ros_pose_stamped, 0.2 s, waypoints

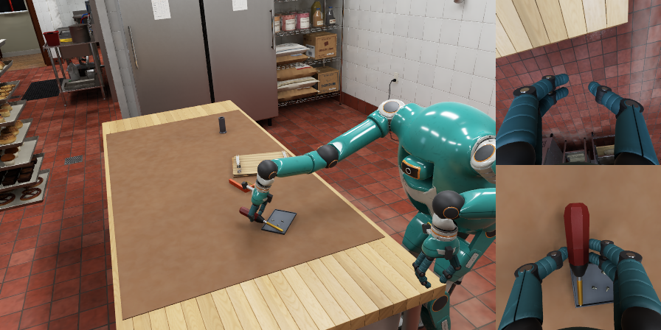R 707 -212 810, 17 -27 -95, -74 -67 6, 24, tips 0 -21 145, 12 21 146, -12 20 146. L 411 399 893, 0 0 -100, -96 27 0, 29, tips 0 24 145, 12 -22 146, -12 -23 146. Base. Camera 1092 1000 1669, -26 -85 -45, -94 33 -7
right_pose: {position: {x: 0.7066, y: -0.2121, z: 0.8099}, orientation: {x: 0.904, y: -0.396, z: 0.135, w: 0.092}}
right_gripper: {position: 0.0243}
right_thumb: {thumb_x: 0.0000, thumb_y: -0.0211, thumb_z: 0.1449}
right_index: {index_x: 0.0115, index_y: 0.0205, index_z: 0.1461}
right_middle: {middle_x: -0.0115, middle_y: 0.0201, middle_z: 0.1464}
left_pose: {position: {x: 0.4107, y: 0.3985, z: 0.8930}, orientation: {x: -0.603, y: 0.797, z: -0.001, w: 0.001}}
left_gripper: {position: 0.0293}
left_thumb: {thumb_x: 0.0000, thumb_y: 0.0239, thumb_z: 0.1455}
left_index: {index_x: 0.0115, index_y: -0.0223, index_z: 0.1464}
left_middle: {middle_x: -0.0115, middle_y: -0.0227, middle_z: 0.1464}
base: {forward: 0.0000, left: 0.0000, turn_left: 0.000}

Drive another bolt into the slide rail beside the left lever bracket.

right_pose: {position: {x: 0.7084, y: -0.2124, z: 0.8099}, orientation: {x: 0.904, y: -0.396, z: 0.136, w: 0.092}}
right_gripper: {position: 0.0088}
right_thumb: {thumb_x: 0.0000, thumb_y: 0.0008, thumb_z: 0.1350}
right_index: {index_x: 0.0115, index_y: 0.0031, index_z: 0.1398}
right_middle: {middle_x: -0.0115, middle_y: 0.0028, middle_z: 0.1401}
left_pose: {position: {x: 0.4103, y: 0.3984, z: 0.8932}, orientation: {x: -0.604, y: 0.797, z: -0.002, w: 0.000}}
left_thumb: {thumb_x: 0.0000, thumb_y: 0.0238, thumb_z: 0.1455}
left_index: {index_x: 0.0115, index_y: -0.0232, index_z: 0.1463}
left_middle: {middle_x: -0.0115, middle_y: -0.0228, middle_z: 0.1464}
